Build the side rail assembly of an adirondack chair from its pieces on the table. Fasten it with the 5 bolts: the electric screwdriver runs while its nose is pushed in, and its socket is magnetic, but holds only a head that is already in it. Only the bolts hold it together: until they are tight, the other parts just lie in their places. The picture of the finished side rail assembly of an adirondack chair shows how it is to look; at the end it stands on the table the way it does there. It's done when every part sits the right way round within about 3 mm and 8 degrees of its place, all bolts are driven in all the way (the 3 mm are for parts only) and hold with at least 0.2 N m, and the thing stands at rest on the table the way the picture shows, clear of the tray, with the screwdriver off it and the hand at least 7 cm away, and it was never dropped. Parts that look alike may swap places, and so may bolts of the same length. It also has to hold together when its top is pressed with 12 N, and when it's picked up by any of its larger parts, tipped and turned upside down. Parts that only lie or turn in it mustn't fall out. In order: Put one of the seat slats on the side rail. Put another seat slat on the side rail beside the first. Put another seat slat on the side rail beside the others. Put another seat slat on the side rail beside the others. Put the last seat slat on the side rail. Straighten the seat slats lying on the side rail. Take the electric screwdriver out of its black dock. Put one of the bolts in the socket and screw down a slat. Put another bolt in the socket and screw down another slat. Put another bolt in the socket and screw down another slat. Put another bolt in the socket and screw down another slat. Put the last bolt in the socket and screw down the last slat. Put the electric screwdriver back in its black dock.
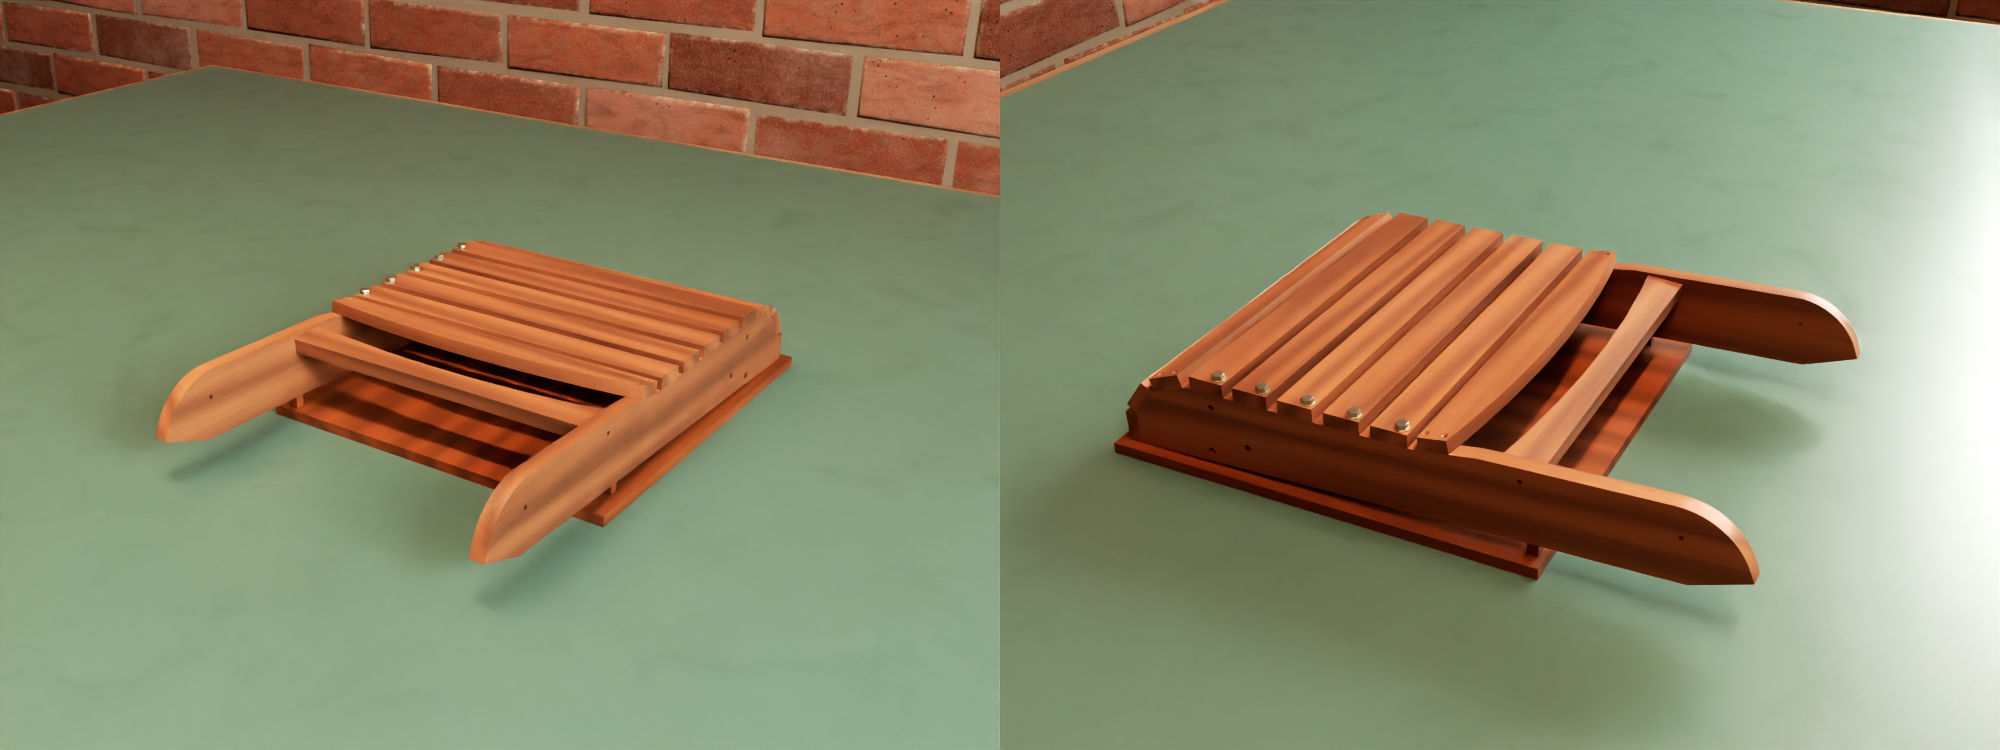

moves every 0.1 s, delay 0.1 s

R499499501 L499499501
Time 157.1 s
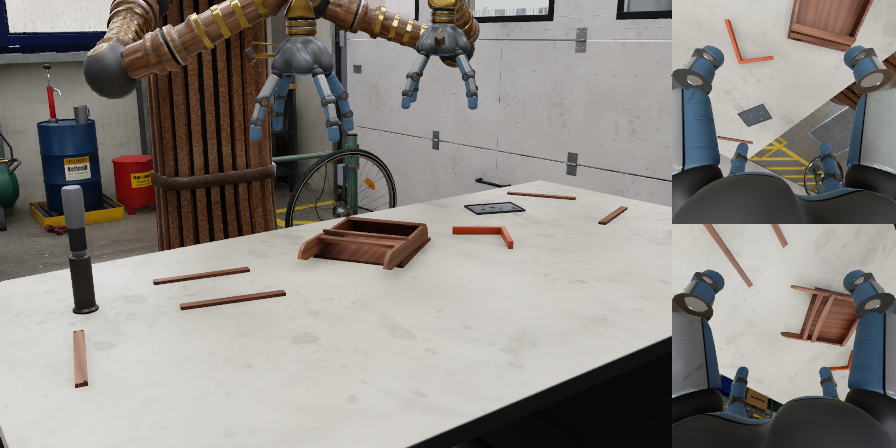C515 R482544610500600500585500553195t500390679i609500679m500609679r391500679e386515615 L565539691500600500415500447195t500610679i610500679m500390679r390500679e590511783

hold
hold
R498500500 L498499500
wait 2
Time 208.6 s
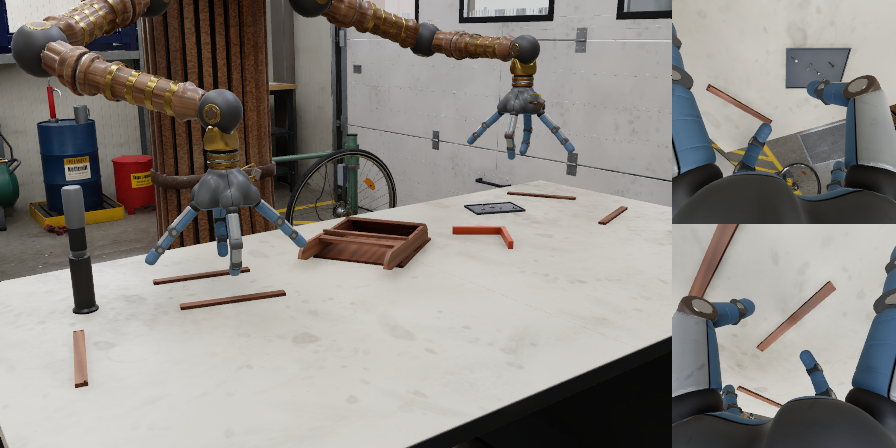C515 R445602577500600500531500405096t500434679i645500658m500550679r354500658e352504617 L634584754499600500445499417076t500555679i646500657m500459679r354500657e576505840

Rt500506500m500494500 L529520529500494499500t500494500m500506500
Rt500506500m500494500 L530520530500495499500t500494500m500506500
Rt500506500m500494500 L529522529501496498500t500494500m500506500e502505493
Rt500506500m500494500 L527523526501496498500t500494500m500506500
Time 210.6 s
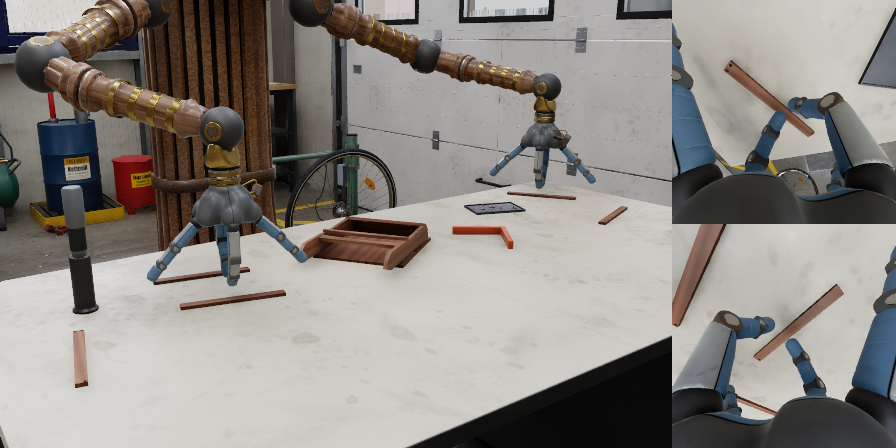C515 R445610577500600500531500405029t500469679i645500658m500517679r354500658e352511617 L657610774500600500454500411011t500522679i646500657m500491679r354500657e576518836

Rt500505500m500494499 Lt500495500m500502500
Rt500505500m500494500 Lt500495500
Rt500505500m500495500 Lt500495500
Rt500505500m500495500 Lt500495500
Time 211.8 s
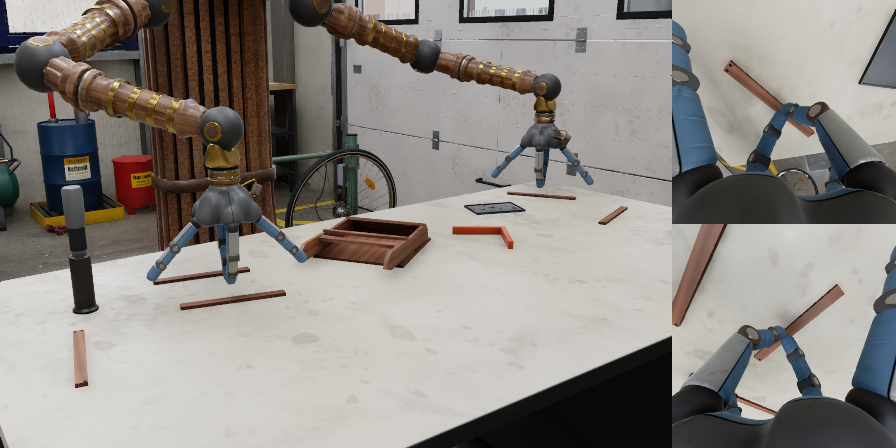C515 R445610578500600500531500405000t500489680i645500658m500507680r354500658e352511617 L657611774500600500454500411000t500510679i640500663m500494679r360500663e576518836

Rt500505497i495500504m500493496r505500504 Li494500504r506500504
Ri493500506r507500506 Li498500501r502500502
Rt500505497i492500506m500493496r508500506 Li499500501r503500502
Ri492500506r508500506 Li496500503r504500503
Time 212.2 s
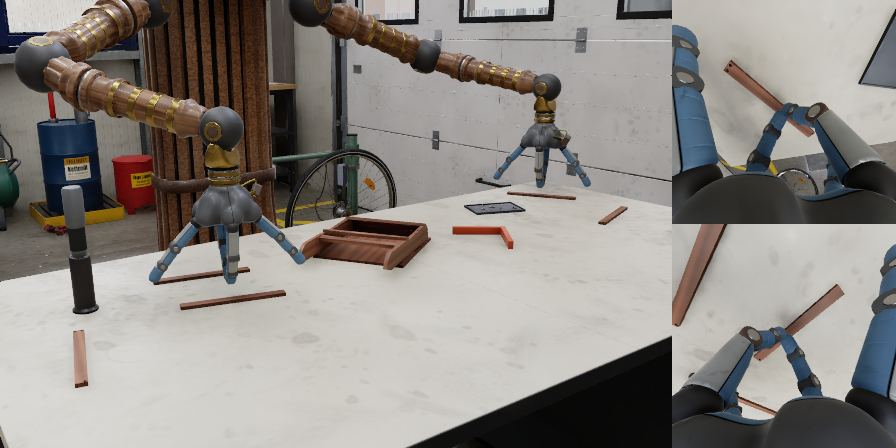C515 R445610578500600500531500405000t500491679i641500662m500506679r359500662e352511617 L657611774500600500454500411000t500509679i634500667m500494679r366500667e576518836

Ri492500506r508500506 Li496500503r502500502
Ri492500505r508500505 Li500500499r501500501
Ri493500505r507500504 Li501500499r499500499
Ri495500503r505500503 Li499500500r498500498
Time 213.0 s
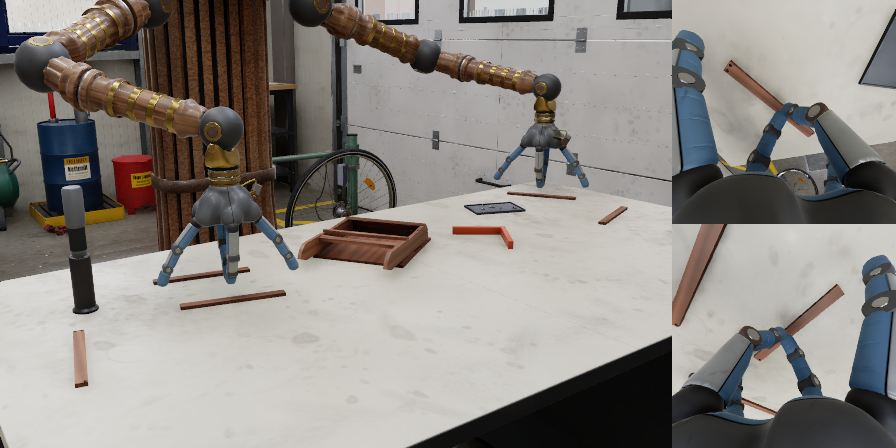C515 R445610578500600500531500405000t500491679i627500671m500506679r374500671e352511617 L657611774500600500454500411000t500509679i628500671m500494679r368500669e576518836

hold
Lr501500500
Lr501500501
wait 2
Lr500500499
Lr499500499
Lr500500499
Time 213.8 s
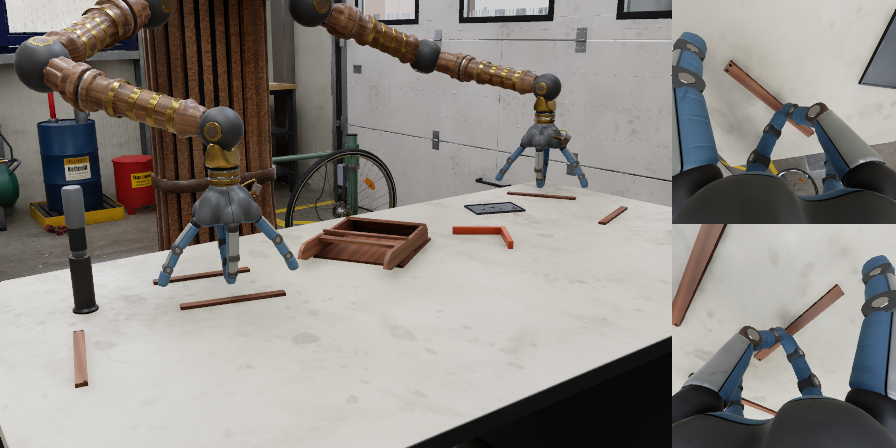C515 R445610578500600500531500405000t500491679i627500672m500506679r374500671e352511617 L657611774500600500454500411000t500509679i626500672m500494679r373500672e576518836

Lr501500500
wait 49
Rt500504498i501500499r498500499
Rt500501499i508500495m500499498r491500495
Rt500498499i516500489m500505499r487500491
Rt500496500i516500488m500507500r485500489
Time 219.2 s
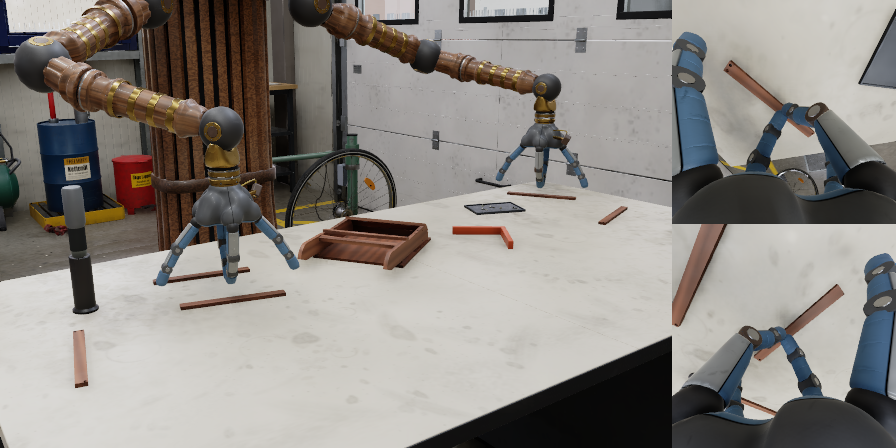C515 R445610578500600500531500405000t500490679i632500669m500507679r369500669e352511617 L657611774500600500454500411000t500509679i626500672m500494679r374500671e576518836

Ri511500491r488500490
Rr492500494
R500501499
R501504496
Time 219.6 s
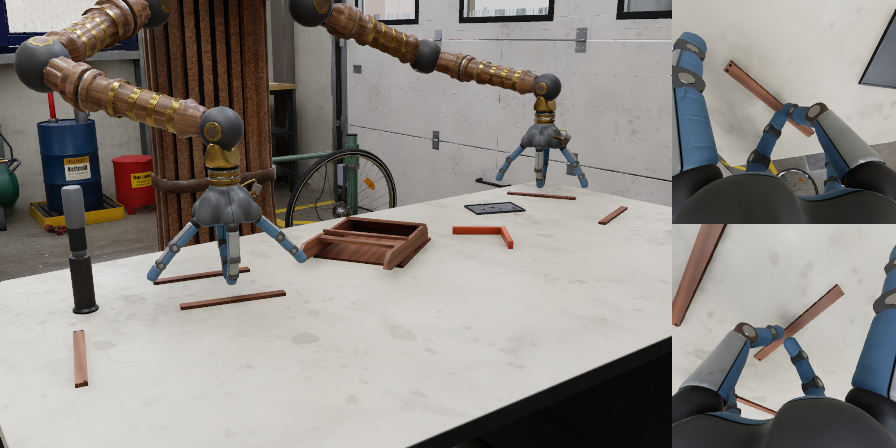C515 R445610577500600500531500405007t500487679i645500658m500513679r354500657e352511617 L657611774500600500454500411000t500509679i626500672m500494679r374500671e576518836

R501508493
R501513491
R501514492
R500512495
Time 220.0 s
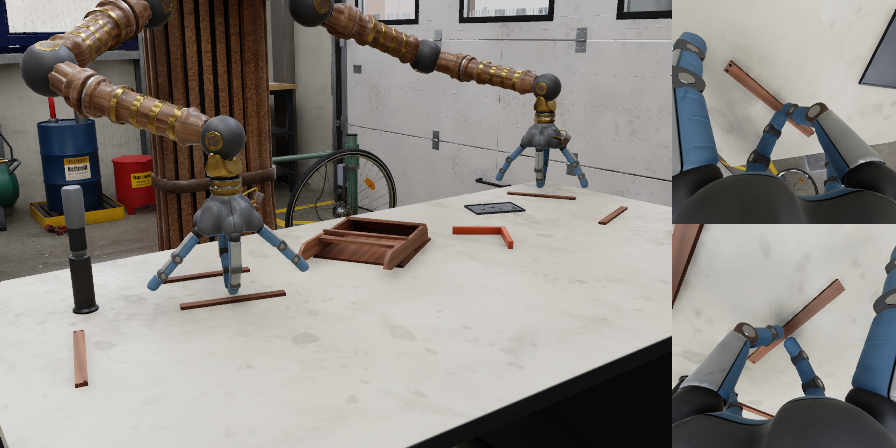C515 R446615574500600500531500405007t500487679i646500658m500513679r354500657e355513617 L657611774500600500454500411000t500509679i626500672m500494679r374500671e576518836

R499507498
hold
hold
hold
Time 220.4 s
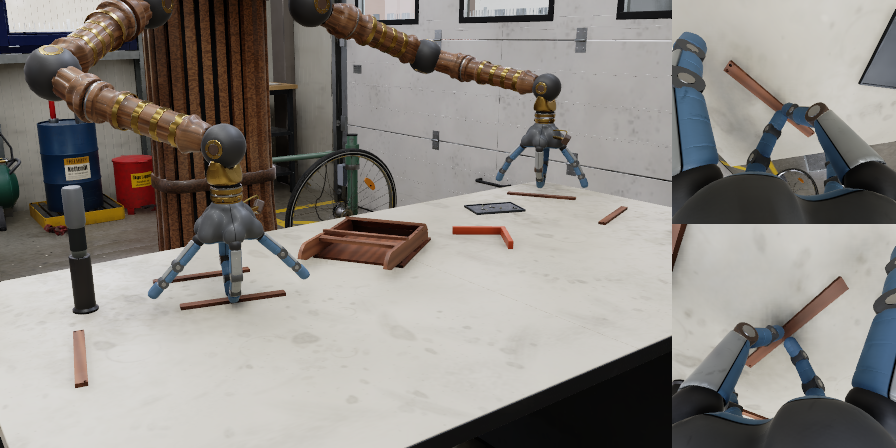C515 R446618573500600500531500405007t500487679i646500658m500513679r354500657e356515617 L657610774500600500454500411000t500509679i626500672m500494679r374500671e576518836

Rt500502500m500497500
Rt500505500m500495500
R499500500t500505500m500494500
Rt500506500m500500499
Rt500502498i499500501m500495497r501500501
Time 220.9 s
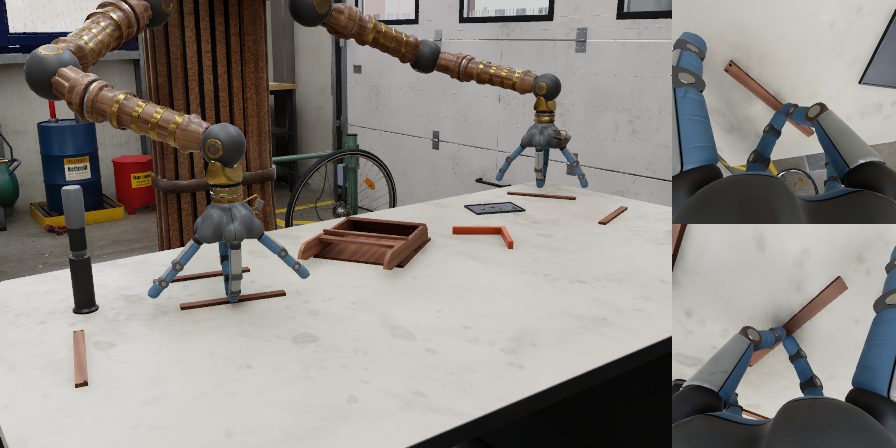C515 R446617573500600500531500405000t500491679i646500658m500510680r354500657e356515617 L657610774500600500454500411000t500509679i626500672m500494679r374500671e576518836

Rt500504497i494500505m500492496r504500504
Ri492500506r507500506
Ri492500506r508500506
Ri492500506r506500505
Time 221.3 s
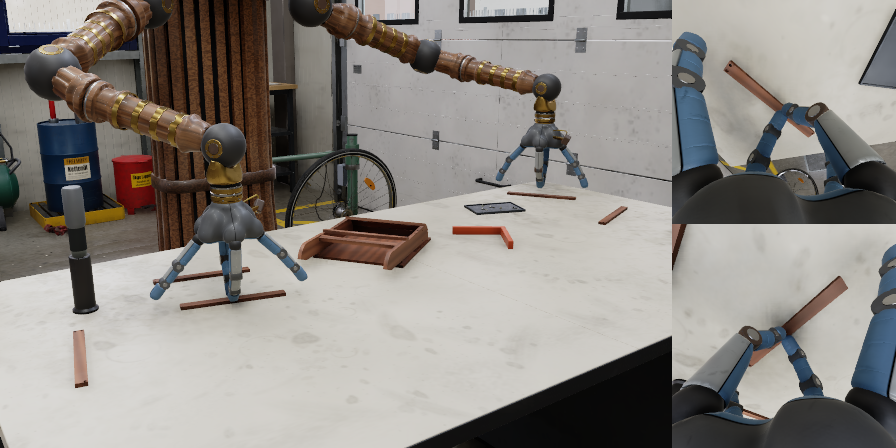C515 R446617573500600500531500405000t500491679i641500662m500509679r358500661e356515617 L657611774500600500454500411000t500509679i626500672m500494679r374500671e576518836

Ri493500505m500494496r507500505
R499500501i492500505r507500505
R498499501i493500504r503500502
R498497501i495500503r503500502
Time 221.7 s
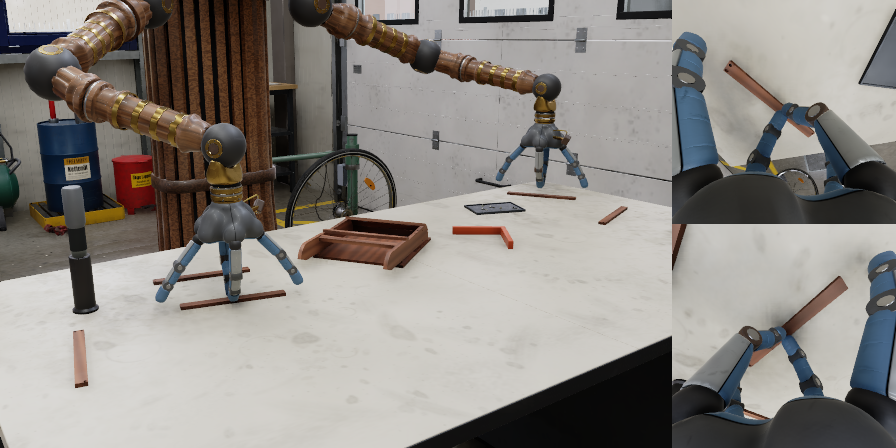C515 R446617573500600500531500405000t500491679i631500668m500509679r367500668e356515617 L657611774500600500454500411000t500509679i626500672m500494679r374500671e576518836

R499493500r503500502
R499489500
R499486500500500501500e503490496
R499484500r502500501
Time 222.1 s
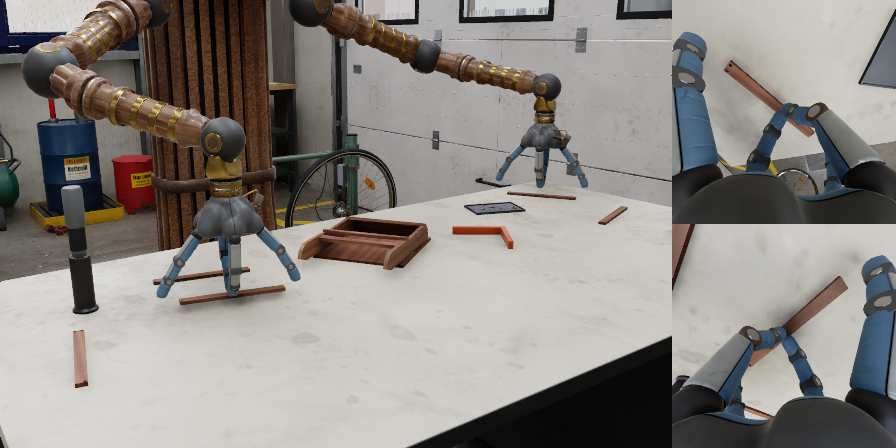C515 R446614573500600500531500405000t500491679i627500671m500509679r370500670e355514617 L657610774500600500454500411000t500509679i626500672m500494679r374500671e576518836

R500489500
R499496500
Rr502500501
hold
hold
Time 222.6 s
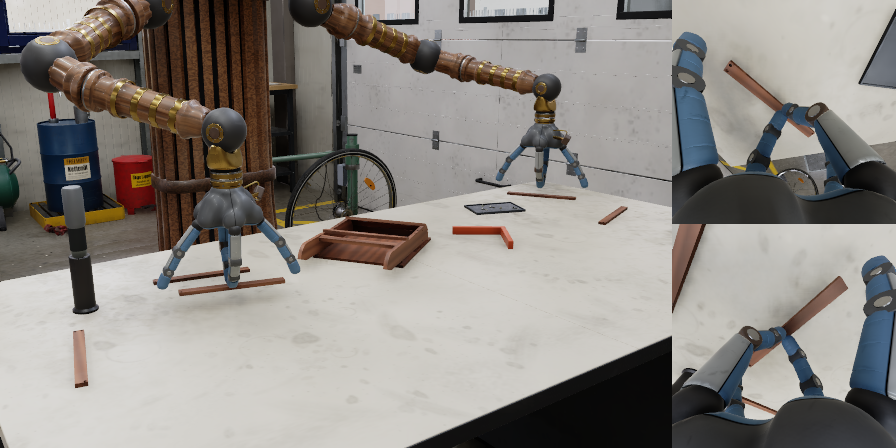C515 R446610573499600500531500405000t500491679i626500671m500509679r372500671e355511616 L657611774500600500454500411000t500509679i626500672m500494679r374500671e576518836

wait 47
R499498501
R500491501
R501483502500501499500
R507473508500503500500e502487496
R514467516500506500500
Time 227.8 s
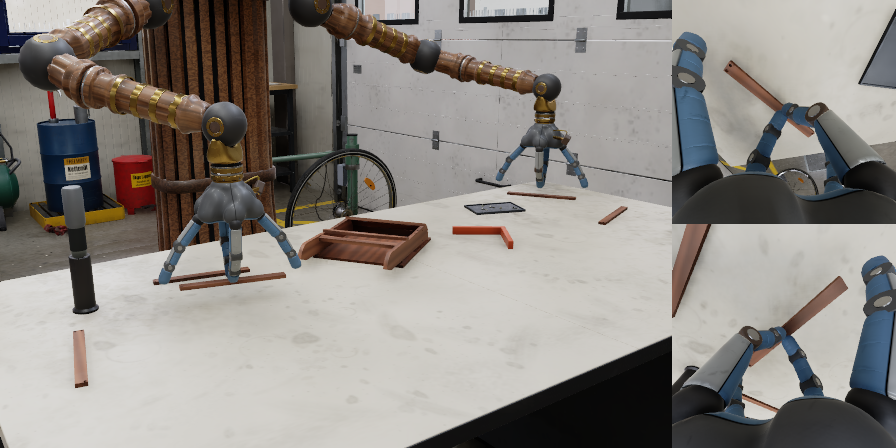C515 R447607573500600500530500405000t500491679i626500671m500509679r373500672e354510616 L657611774500600500454500411000t500509679i626500672m500494679r374500671e576518836

R522471524500508500500 L499498500
R527480531500508500500e518494495
R529490535501509500500
R530496536501510500500
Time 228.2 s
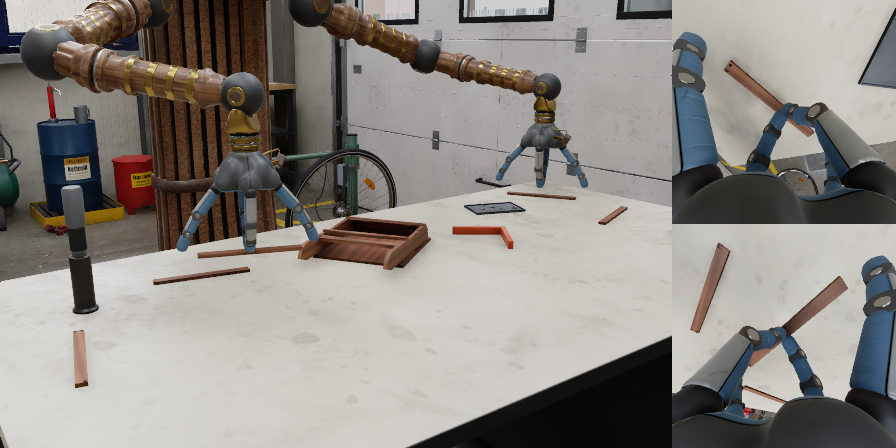C515 R455595581499600499521499402000t500491679i626500671m500509679r373500672e358505613 L657610774500600500454500411000t500509679i626500672m500494679r374500671e576518836

R530499536500510500500e527506498
R530499535500510500500
R532499535500510499500e531507499
R534500538501511499500
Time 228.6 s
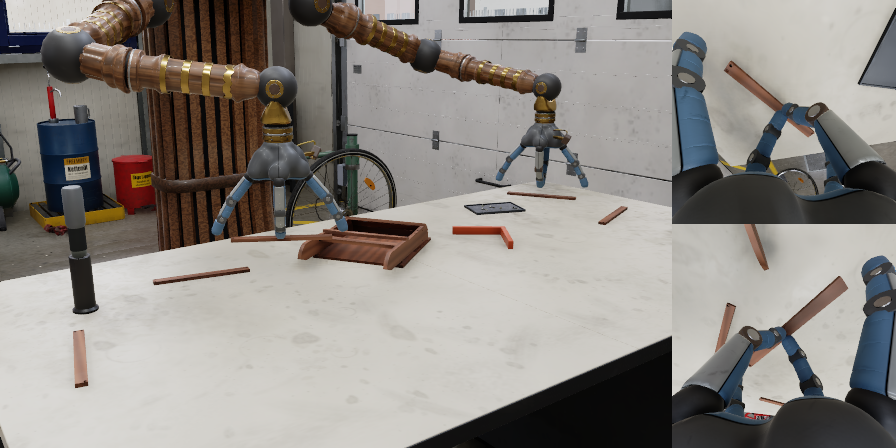C515 R471594598499600499504499400000t500491679i626500671m500509679r373500672e369507612 L657610774500600500454500411000t500509679i626500672m500494679r374500671e576518836

R533500539501511500500e535509501
R530500537500511500500
R531499536499511499500
R533500537500510499500e538507506
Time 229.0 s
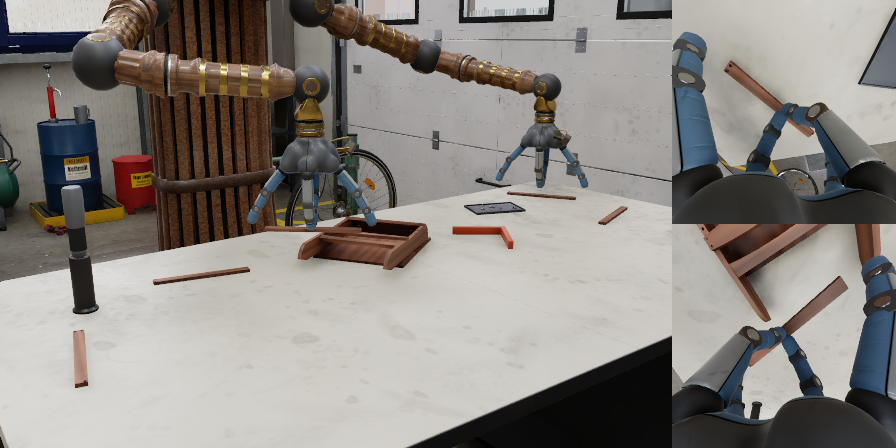C515 R486594615499600500486500401000t500491679i626500671m500509679r373500672e383511612 L657610774500600500454500411000t500509679i626500672m500494679r374500671e576518836

R532502539500509500500
R531502539500509500500
R531504537500509499500e538509510
R530505534500508499500
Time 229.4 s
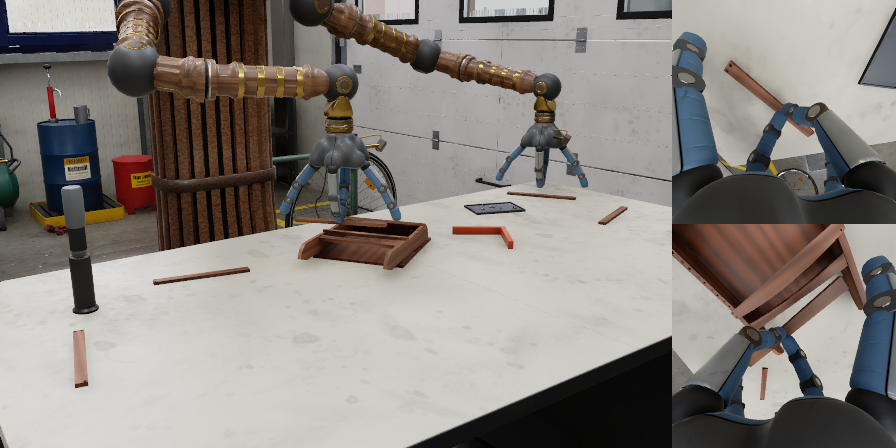C515 R502595631499600500471499404000t500491679i626500671m500509679r373500672e400515615 L657610774500600500454500411000t500509679i626500672m500494679r374500671e576518836

R527509530500507499500
R524513524500506499500e530509514
R514514515
R504512506
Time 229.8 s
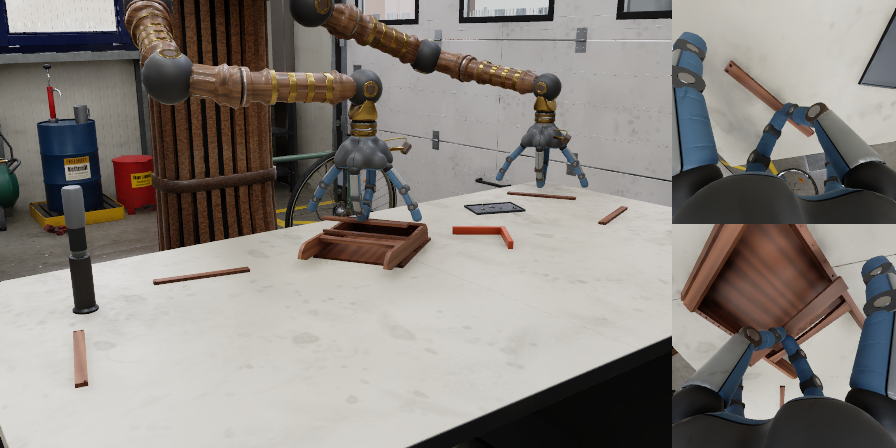C515 R514598643499600500461499408000t500491679i626500671m500509679r373500672e414518620 L657610774500600500454500411000t500509679i626500672m500494679r374500671e576518836

R499507501500500499500
hold
hold
hold
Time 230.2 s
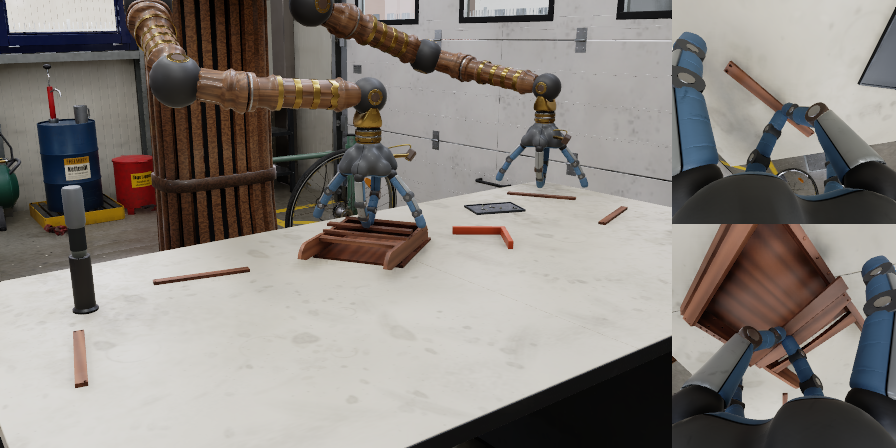C515 R517603645499600500459499409000t500491679i626500671m500509679r373500672e416520621 L657610774500600500454500411000t500509679i626500672m500494679r374500671e576518836

hold
hold
R498500500
hold
hold
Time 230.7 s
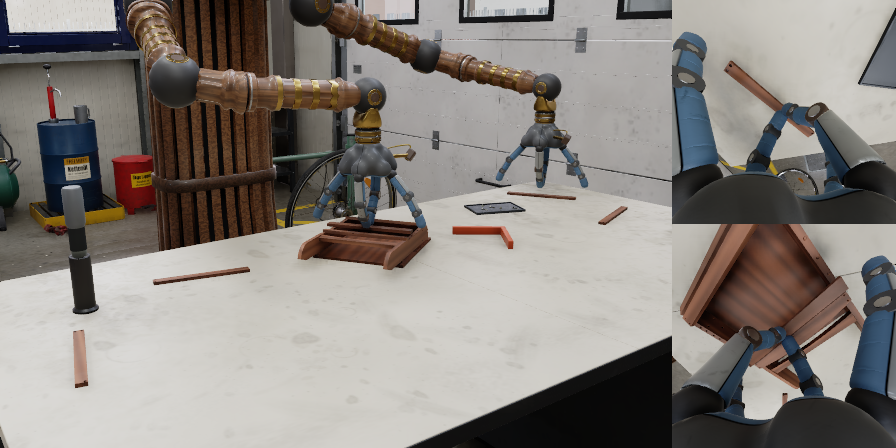C515 R517603646499600500459499409000t500491679i626500671m500509679r373500672e416520621 L657610774500600500454500411000t500509679i626500672m500494679r374500671e576518836

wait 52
R498500500
R497502500
R497502500
R498503499501500500500
R499504499
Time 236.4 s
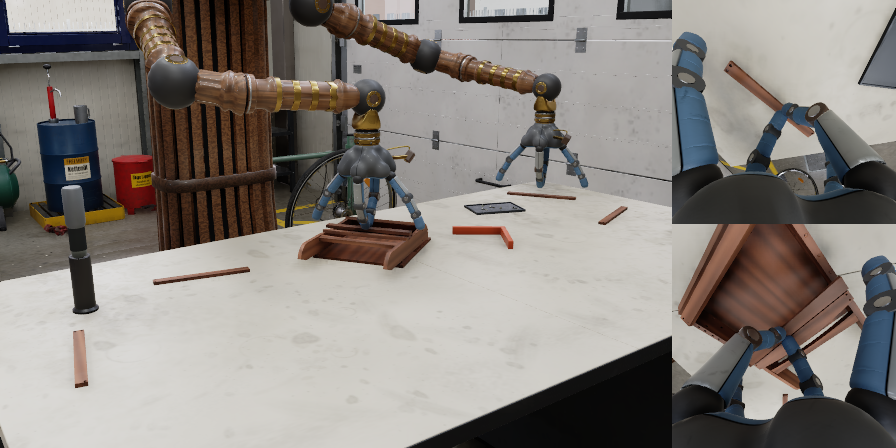C515 R516604645499600500459499409000t500491679i626500671m500509679r373500672e415521621 L657610774500600500454500411000t500509679i626500672m500494679r374500671e576518836

R499503500
R499502501
R499501500
R499501500
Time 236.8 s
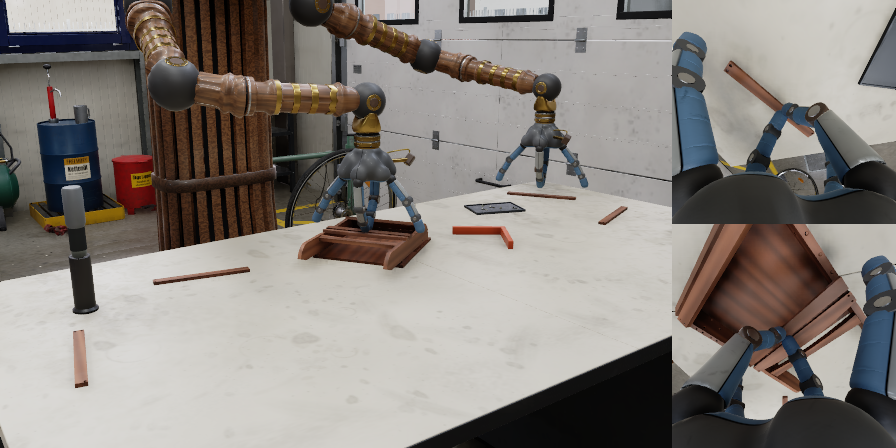C515 R516605645499600501459500409000t500491679i626500671m500509679r373500672e415522622 L657610774500600500454500411000t500509679i626500672m500494679r374500671e576518836

Rt500503498i503500499m500495497r497500498
R498499501t500500499i511500493m500499499r489500493
Rt500497500i517500488m500503500r484500489
Rt500496500i515500489m500504500r485500488
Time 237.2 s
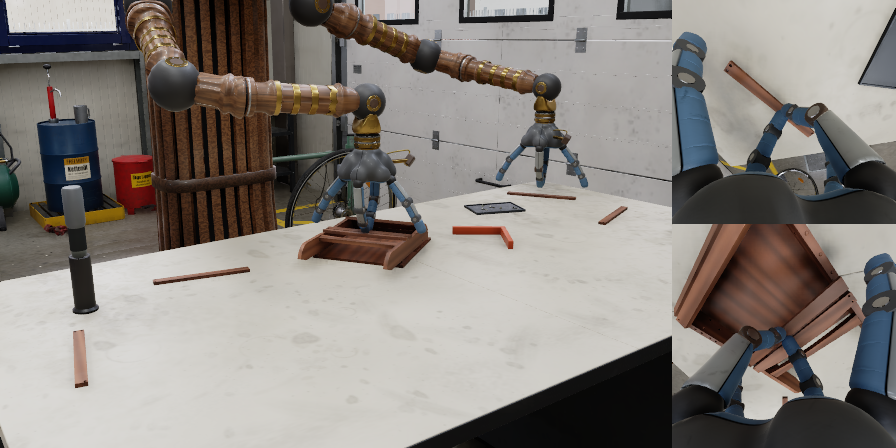C515 R516606645499600500459500409000t500491679i631500669m500509679r370500669e415522622 L657610774500600500454500411000t500508679i626500672m500495678r374500671e576518836

Ri509500492m500504500r491500492
R499499500
Ri503500497r497500497
Ri503500497m500501501r497500497
